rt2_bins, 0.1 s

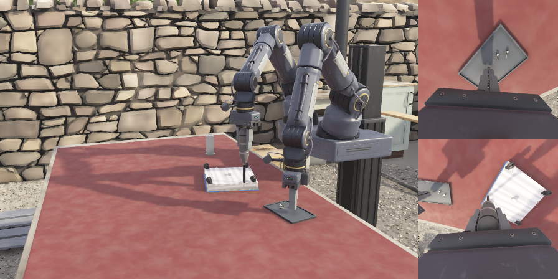R 460 161 175, 1 1 -100, 38 -93 -1, 36. L 394 408 29, 1 -1 -100, -66 -75 0, 2. Base. Camera 980 1454 531, -28 -93 -24, -96 29 -2

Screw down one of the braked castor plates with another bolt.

0 128 128 128 128 128 128 255 142 121 132 120 129 120 255 128 128 128
